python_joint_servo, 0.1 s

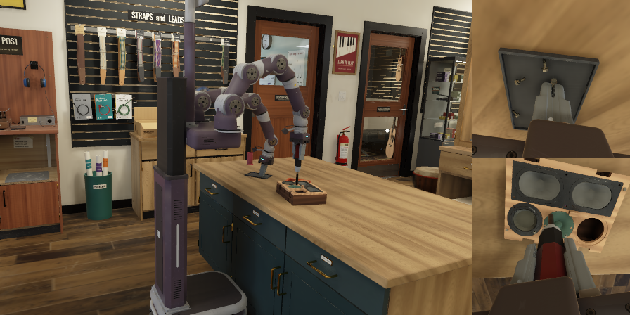R joints -4 29 31 90 0 30 -5, 460 -163 206, 0 0 -100, 16 -99 0, 31. L joints 3 79 8 67 -23 35 -43, 500 261 18, -12 22 -97, -87 -49 0, 2. Torso joints 796. Base. Camera -626 -1690 554, 43 88 -19, 90 -43 3
right.servo_j([-0.066, 0.513, 0.538, 1.567, -0.005, 0.522, -0.088])
right.gripper.move(0.031)
left.servo_j([0.046, 1.384, 0.131, 1.173, -0.404, 0.609, -0.746])
left.gripper.move(0.002)
torso.move(0.796)
base.move(0.000, 0.000, 0.000)

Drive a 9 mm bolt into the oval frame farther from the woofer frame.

right.servo_j([-0.065, 0.518, 0.541, 1.565, -0.001, 0.515, -0.093])
right.gripper.move(0.000)
left.servo_j([0.045, 1.372, 0.134, 1.184, -0.405, 0.610, -0.744])
left.gripper.move(0.004)
